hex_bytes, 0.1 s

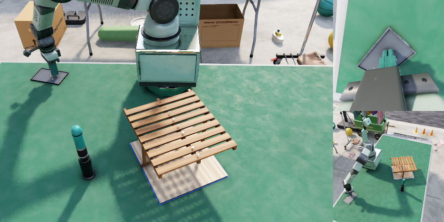R -526 884 1215, 0 100 0, 61 0 -79, 2. Camera 910, 0 68 73, 100 0 0

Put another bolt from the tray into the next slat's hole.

80C7EF8028027FF72EF59
